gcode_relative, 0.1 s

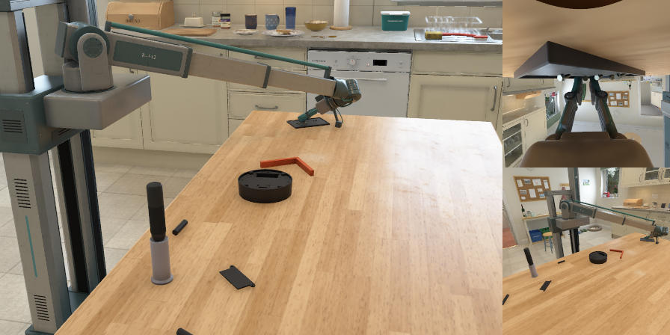R 573 718 22, -82 16 -54, -19 -98 0, 13. Base. Camera 947 -1537 674, -24 90 -36, 97 25 -2

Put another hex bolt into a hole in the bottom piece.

G91 G1 X0.0 Y0.0 Z0.0 A0.0 B0.0 C0.0 S0.0
